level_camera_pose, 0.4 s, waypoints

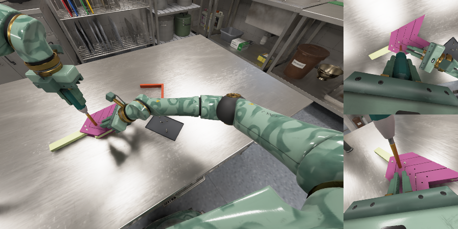R -280 455 308, -86 52 2, 3 0 100, 9. L -321 320 309, 0 100 0, 100 0 -2, 30. Base. Head -18 52. Camera 499, 0 79 62, 100 0 0
R430614327414552502503500600009 L420580327500600500600500498030 B500500500 E500500

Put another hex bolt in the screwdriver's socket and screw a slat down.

R431613327415553502503500600010 L419573328500600500600500498000 E501500
